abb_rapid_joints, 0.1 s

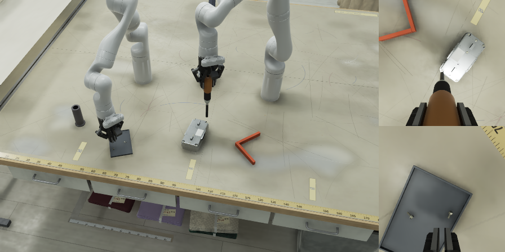R joints 13 41 20 98 -21 45 -112, 540 -320 64, -1 2 -100, 77 -64 -2, 6. L joints 47 14 5 96 0 70 -71, 349 59 278, 1 1 -100, 47 -88 -1, 36. Camera 1592 258 1328, -68 -15 -72, -21 98 -1
T_ROB_R: MoveAbsJ [13.1,41.3,20.2,98.4,-21.0,44.6,-112.1], vmax, fine, tool0;
T_ROB_R: g_MoveTo 6.0;
T_ROB_L: MoveAbsJ [47.3,13.8,4.6,96.3,-0.2,70.0,-70.7], vmax, fine, tool0;
T_ROB_L: g_MoveTo 35.9;

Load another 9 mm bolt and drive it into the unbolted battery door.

T_ROB_R: MoveAbsJ [9.3,40.3,15.3,98.2,-18.1,44.7,-98.6], vmax, fine, tool0;
T_ROB_R: g_MoveTo 8.6;
T_ROB_L: MoveAbsJ [47.3,13.8,4.6,96.1,-0.1,70.2,-70.7], vmax, fine, tool0;
T_ROB_L: g_MoveTo 0.5;
